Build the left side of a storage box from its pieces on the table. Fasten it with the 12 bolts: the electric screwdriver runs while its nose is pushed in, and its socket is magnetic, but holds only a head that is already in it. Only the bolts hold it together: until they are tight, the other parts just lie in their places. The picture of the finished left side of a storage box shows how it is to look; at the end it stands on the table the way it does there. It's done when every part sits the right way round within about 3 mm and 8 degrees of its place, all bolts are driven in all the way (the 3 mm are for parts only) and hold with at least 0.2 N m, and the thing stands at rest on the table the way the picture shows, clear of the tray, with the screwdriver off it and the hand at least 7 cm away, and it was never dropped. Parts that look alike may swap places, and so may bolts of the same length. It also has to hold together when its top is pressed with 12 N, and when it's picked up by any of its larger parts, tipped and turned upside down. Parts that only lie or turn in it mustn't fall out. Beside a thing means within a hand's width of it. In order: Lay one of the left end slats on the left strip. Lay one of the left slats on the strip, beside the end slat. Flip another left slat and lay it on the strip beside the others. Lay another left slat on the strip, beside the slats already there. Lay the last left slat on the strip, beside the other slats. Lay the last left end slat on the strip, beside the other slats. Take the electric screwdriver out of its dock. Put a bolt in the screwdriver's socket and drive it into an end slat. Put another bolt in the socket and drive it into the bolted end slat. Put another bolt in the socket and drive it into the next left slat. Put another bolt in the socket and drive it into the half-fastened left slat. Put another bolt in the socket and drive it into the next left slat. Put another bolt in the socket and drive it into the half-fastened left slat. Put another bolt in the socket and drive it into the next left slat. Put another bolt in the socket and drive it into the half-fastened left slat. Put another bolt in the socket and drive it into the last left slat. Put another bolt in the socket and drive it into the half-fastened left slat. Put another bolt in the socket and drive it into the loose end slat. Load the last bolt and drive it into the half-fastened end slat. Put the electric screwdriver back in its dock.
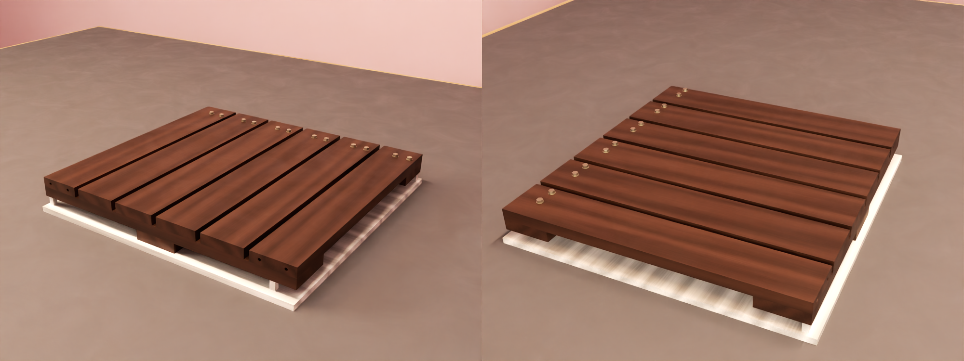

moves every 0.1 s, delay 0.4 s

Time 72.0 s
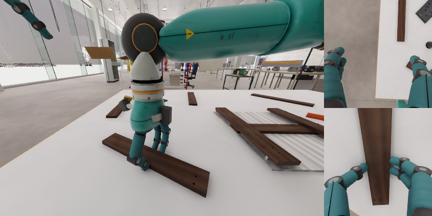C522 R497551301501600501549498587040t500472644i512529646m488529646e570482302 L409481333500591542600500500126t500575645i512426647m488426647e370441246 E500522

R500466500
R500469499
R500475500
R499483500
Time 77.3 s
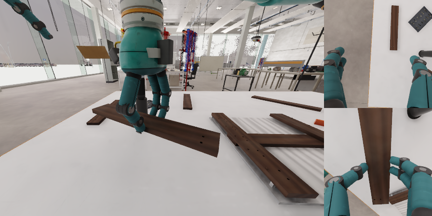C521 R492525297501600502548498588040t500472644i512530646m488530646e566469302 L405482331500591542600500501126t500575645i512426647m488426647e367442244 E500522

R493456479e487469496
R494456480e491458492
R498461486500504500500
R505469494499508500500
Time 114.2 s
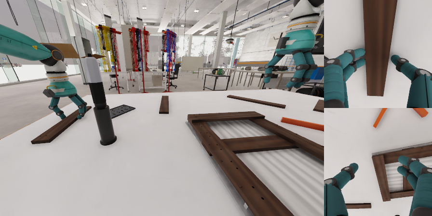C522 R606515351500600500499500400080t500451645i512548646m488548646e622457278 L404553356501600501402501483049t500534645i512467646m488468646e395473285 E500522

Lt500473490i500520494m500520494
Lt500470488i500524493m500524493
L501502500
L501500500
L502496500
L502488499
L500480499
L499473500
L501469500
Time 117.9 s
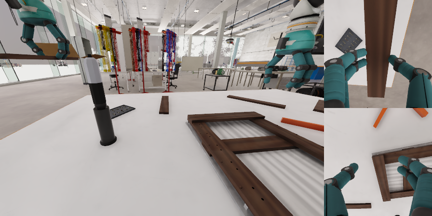C522 R606515351500600500499500400080t500451645i512548646m488548646e622458278 L405492355502600501402502483040t500529644i512471646m488471646e396446282 E500522

hold
hold
hold
hold
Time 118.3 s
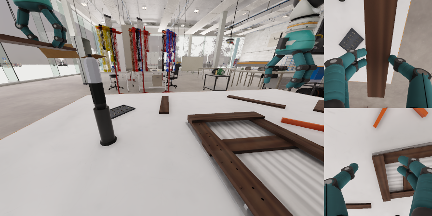C522 R606515351500600500499500400080t500451645i512548646m488548646e622458278 L405484355502600500402502483040t500529644i512471646m488471646e398443283 E500522

hold
B499496495
B498489487
B496482479
B495476472
B494471467
B493468463
Li500525492 B493467462
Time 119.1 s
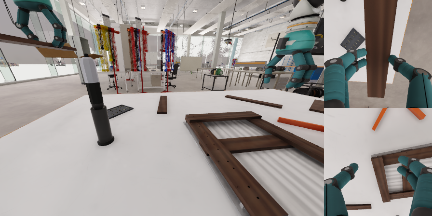C522 R608515350501600500498500400080t500451645i512548646m488548646e624458277 L407485356502600500401502483040t500529644i512471646m488471646e400443283 E500522

B493467462
B493469464
B494473468
B495478474
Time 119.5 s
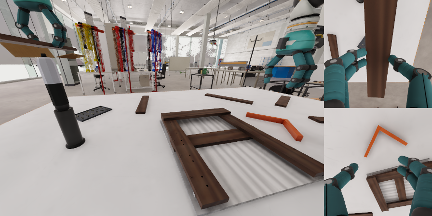C522 R609517345500600500495500400080t500451645i512548646m488548646e623459272 L408486357502600500401502486040t500529644i512471646m488471646e400445284 E500522

B497484481
B498492490
hold
L497501500
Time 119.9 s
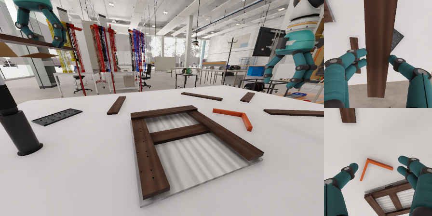C522 R607515346500600500496500400080t500451645i512548646m488548646e621457272 L407484356501600500401501486040t500529644i512471646m488471646e397443284 E500522

hold
hold
hold
hold
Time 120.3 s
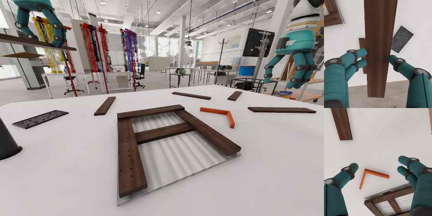C522 R601515348500600500497500400080t500451645i512548646m488548646e616457274 L400484355501600500401501484040t500529644i512471646m488471646e392443283 E500522

hold
hold
hold
hold
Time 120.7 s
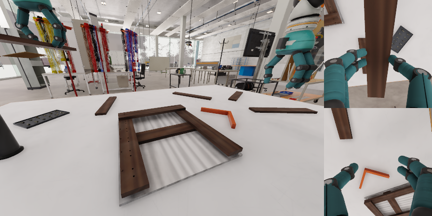C522 R602515347500600500497500400080t500451645i512548646m488548646e616457274 L400484356502600500401502484040t500529644i512471646m488471646e392443283 E500522

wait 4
L502501500500501500500
L507503499500503500500
L515507497500506500500
L524511495500511500500
L533515494500515500500
L540519494500517500500
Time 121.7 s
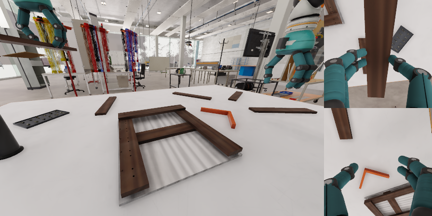C522 R601515347500600500497500400080t500451645i512548646m488548646e616457274 L401485356502600501401502486040t500529644i512471646m488471646e392443283 E500522

L545521494499519500500
L546521494499519500500
L546521494500519500500
L546521495500520499500
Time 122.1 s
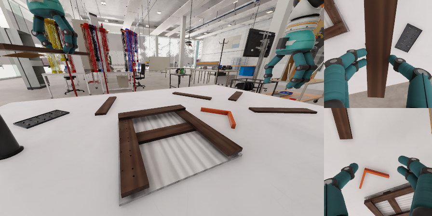C522 R601515347500600500497500400080t500451645i512548646m488548646e616457274 L413490354501600501400501503040t500529644i512471646m488471646e391444283 E500522

L545521495500520499500
L544521494500519500500
L544521494500519500500
L544521494500519499500
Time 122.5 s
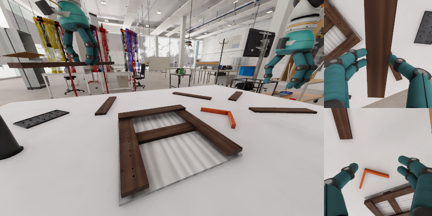C522 R601515347500600500497500400080t500451645i512548646m488548646e616457274 L433499351501600500405501532040t500529644i512471646m488471646e394448286 E500522

L545521494500519499500e524507513
L545520494500520500500
L545519494500520500500
L544520494500519500500
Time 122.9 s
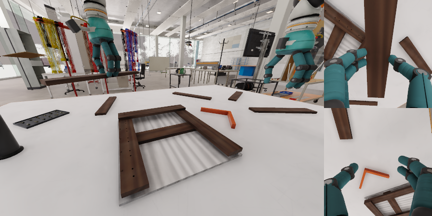C522 R601515347500600500497500400080t500451645i512548646m488548646e616457274 L452509349501600499419501558040t500529644i512471646m488471646e402452292 E500522

L544521494500519500500
L545521494500520499500
L542520494500519499500
L537516494500516500500t500471489
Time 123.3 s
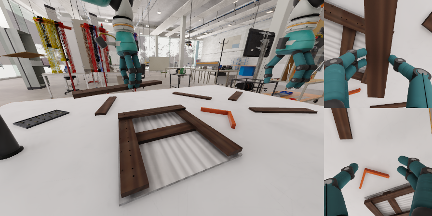C522 R601515347500600500497500400080t500451645i512548646m488548646e616457274 L472518346501600499439502580040t500529644i512471646m488471646e413456297 E500522

L530512495500512500500
L521508497500509500500
L511505499500505500500
L505503499
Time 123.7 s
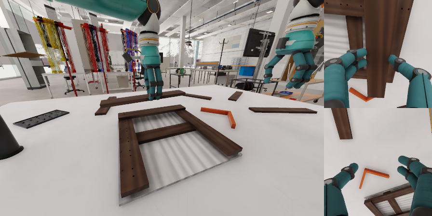C522 R601515347500600500497500400080t500451645i512548646m488548646e616457274 L490527343501600498464502593040t500529644i512471646m488471646e427461301 E500522

hold
hold
hold
hold
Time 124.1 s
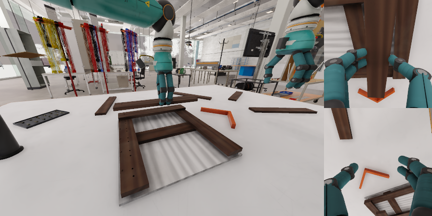C522 R601515347500600500497500400080t500451645i512548646m488548646e616457274 L498530342501600498475502597040t500529644i512471646m488471646e436464302 E500522

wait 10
L500503500
L500507500500501500500
L500513500
L501517500
L501520499501501500500
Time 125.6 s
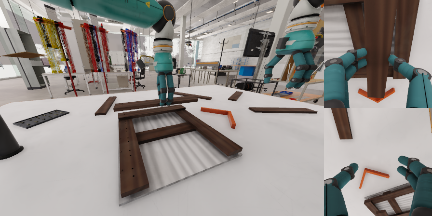C522 R601515347500600500497500400080t500451645i512548646m488548646e616457274 L498530342501600498475502597040t500529644i512471646m488471646e436464302 E500522

L500521499
L500518499
L500514499
L500510500
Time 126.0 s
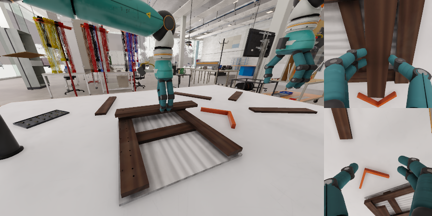C522 R601515347500600500497500400080t500451645i512548646m488548646e616457274 L499536342501600498476502597040t500529644i512471646m488471646e437467302 E500522

L500507500
L500505500
L500503500
L500502501
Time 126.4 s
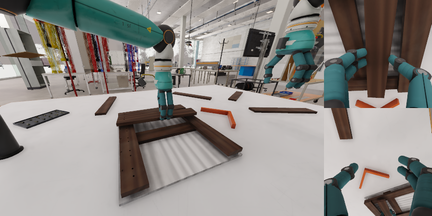C522 R601515347500600500497500400080t500451645i512548646m488548646e616457274 L499544342501600499477501597040t500529644i512471646m488471646e437471302 E500522

L500502501
hold
hold
hold
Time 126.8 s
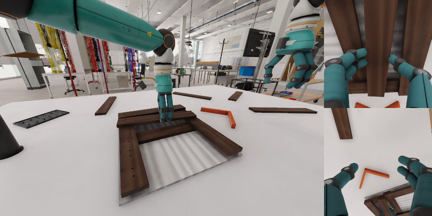C522 R601515347500600500497500400080t500451645i512548646m488548646e616457274 L499546342501600499477501597040t500529644i512471646m488471646e437473302 E500522

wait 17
Lt500471490
hold
L500500501
hold
L499500500t500471489
hold
hold
Lt500472490
L500501499t500474491i500523493m500522494
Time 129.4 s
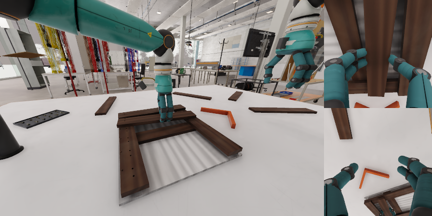C522 R601515347500600500497500400080t500451645i512548646m488548646e616457274 L499546342501600499477501597040t500529645i512471646m488471646e438473302 E500522

L500501500t500478493i500519494m500519495
Lt500490498i500508499m500508499
Lt500501500i500499500m500499500
Lt500501500i500498500m500498500
Lt500499500i500501500m500500499
Lt500500499i500499500m500500499
Lt500502500i500499500m500499500
Li500498500
Li500499500m500499500
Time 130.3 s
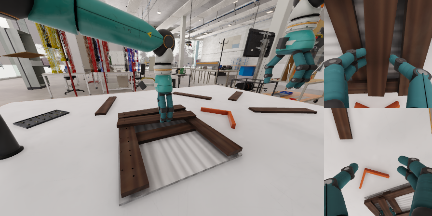C522 R601515348500600500497500400080t500451645i512548646m488548646e616457274 L499546342501600499477501597045t500531645i512469646m488469646e437473302 E500522

Lm500499500
Lt500501500
Lt500502500i500499500
Lm500499501
Lt500501501
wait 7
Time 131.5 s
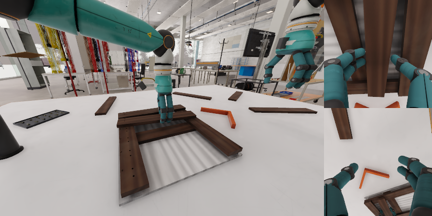C522 R601515347500600500497500400080t500451645i512548646m488548646e616457274 L499546342501600499477501597051t500534646i512467646m488467647e437473302 E500522

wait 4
L500500499501500501500
L500499499503500501500
L500498499507500502500
L500498498510500502500t500501500
L501498497512500503500
L501498498513500503500
L501499499511499502500
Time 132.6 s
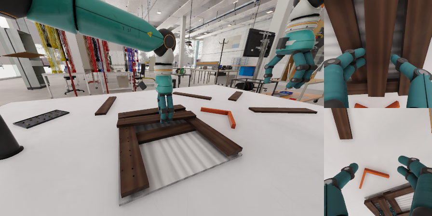C522 R601515347500600500497500400080t500451645i512548646m488548646e616457274 L498546342500600502477498597051t500534646i512467646m488467647e437472302 E500522

L500499502508498502500
L499499504504498501500
L500499505501497501500
L499500506500496500500
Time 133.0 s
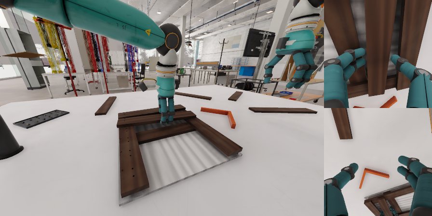C522 R601515347500600500497500400080t500451645i512548646m488548646e616457274 L499545341496598520477480595051t500535646i512467646m488467647e435469302 E500522

L499501506500497500500
L498501505500497500500
L499500505500497500500
L499500505500497500500
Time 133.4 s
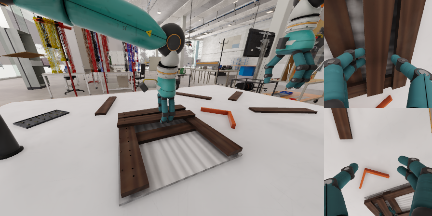C522 R601515347500600500497500400080t500451645i512548646m488548646e616457274 L499544343493597525473474593051t500535646i512467646m488467647e435468302 E500522

L499500505500497500500
L499500505
L499500503500498500500
L500498501
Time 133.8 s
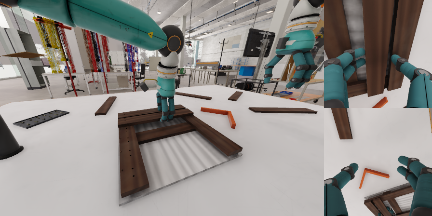C522 R601515347500600500497500400080t500451645i512548646m488548646e616457274 L498545346492597525469474592051t500535646i512467646m488467647e437469302 E500522

L500497500
L501492499i500500501
L500487498
L500487498
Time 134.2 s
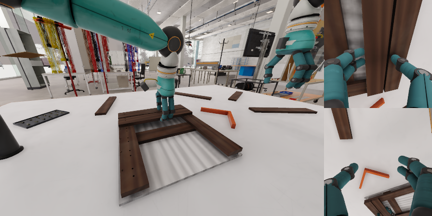C522 R601515347500600500497500400080t500451645i512548646m488548646e616457274 L498545347491597524466474590052t500535646i512466646m488466647e437469302 E500522

L500490499
L500494500
hold
hold
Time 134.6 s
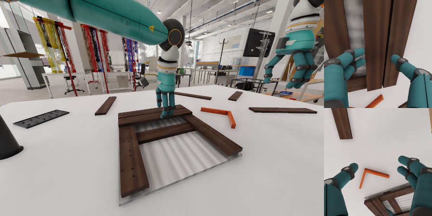C522 R601515347500600500497500400080t500451645i512548646m488548646e616457274 L498540346491597524466474590052t500535646i512466647m488466647e437467302 E500522

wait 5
L500498500m500499500
L499494500
L495487499498500499500t500503500i500497500m500497500
L489480497496500498500
L481472494493500498500t500507500i500493500m500493500e479482497
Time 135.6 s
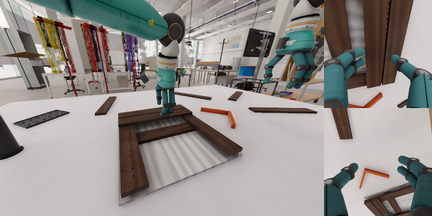C522 R601515347500600500497500400080t500451645i512548646m488548646e616457274 L498538346491597524466474590052t500535646i512466647m488466647e437466302 E500522

L473467491490500497500t500506500
L471466491489499496500t500507500i500493500m500493500
L471472491489499496500t500507500i500493500m500493500
L477478493491500497500t500506500i500493500m500493500
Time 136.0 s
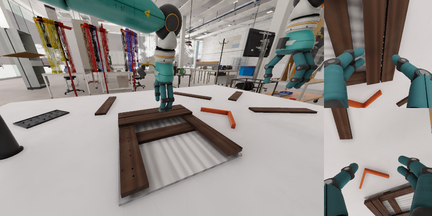C522 R601515347500600500497500400080t500451645i512548646m488548646e616457274 L495533346493597522466477591056t500537646i512464647m488464647e433463302 E500522

L485485495493500498500
L492491497496500499500
hold
Lt500501500
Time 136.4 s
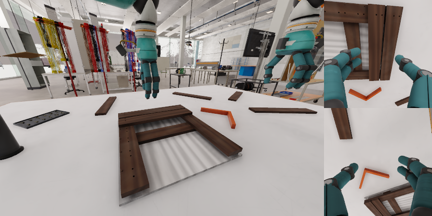C522 R601515347500600500497500400080t500451645i512548646m488548646e616457274 L484520341498600507464493593071t500545646i512456647m488457647e421456299 E500522

hold
hold
hold
hold
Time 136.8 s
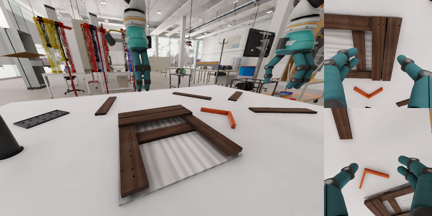C522 R601515347500600500497500400080t500451645i512548646m488548646e616457274 L479515340500600500464500593079t500549646i512452647m488452647e417455298 E500522

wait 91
B500499501
B502495503
B503489506
L501500501 B505484509
B506479512
B508475515
B509472517
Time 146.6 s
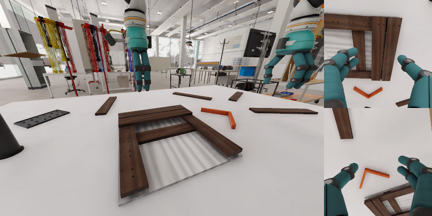C522 R602515348500600500497500400080t500451645i512548646m488548646e616457275 L480515340500600501464499593080t500549646i512452647m488452647e418455298 E500522

B510469518
B511466520
B511465521
B511464522
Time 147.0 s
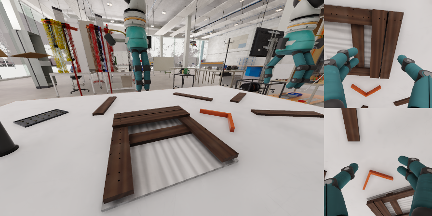C522 R604516349500600500498500400080t500451645i512548646m488548646e619458275 L482516340500600501463499593080t500549646i512452647m488452647e420456298 E500522

B512464522
B512464521
B511466520
B510468519
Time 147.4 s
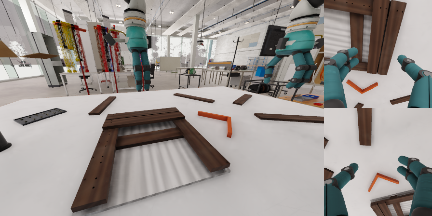C522 R605514349500600500498500400080t500451645i512548646m488548646e619456275 L483514341500600500463499593080t500549646i512452647m488452647e420453299 E500522

B509471517
B508475515
B506479512
B505484510
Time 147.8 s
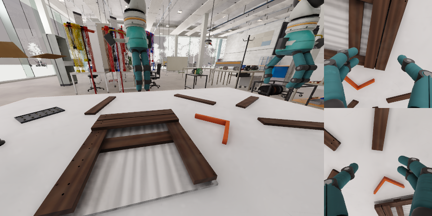C522 R604512351500600500498500400080t500451645i512548646m488548646e618454276 L482512341500600500463500593080t500549646i512452647m488452647e420452298 E500522

B503489507
B502493504
hold
B500496502
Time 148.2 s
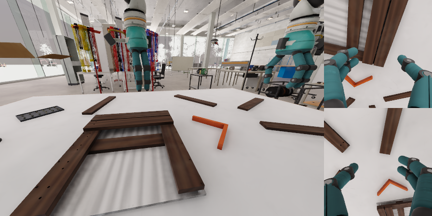C522 R605515350500600500497500400080t500451645i512548646m488548646e618457276 L483515343500600500464500593080t500549646i512452647m488452647e420454301 E500522

B501491505
B501485509
B502480511
B502475513
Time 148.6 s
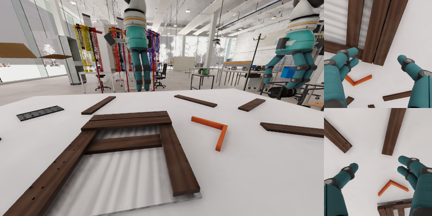C522 R605514345500600500497500400080t500451645i512548646m488548646e619456272 L483514338500600500464500593080t500549646i512452647m488452647e421454296 E500522

B503472515
B503469518
B503467519
B503465520
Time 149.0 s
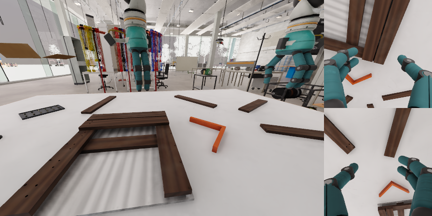C522 R603512346500600500497500400080t500451645i512548646m488548646e617454272 L481512338500600500464500593080t500549646i512452647m488452647e419452296 E500522

B503463520
B503463521
B504464520
B504465520
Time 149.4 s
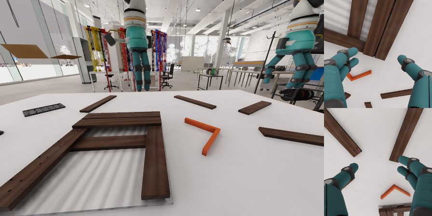C522 R603514347500600500498500400080t500451645i512548646m488548646e617456273 L481514338500600500463500593080t500549646i512452647m488452647e418454297 E500522

B503467518
B502470517
B502473515
B502477513
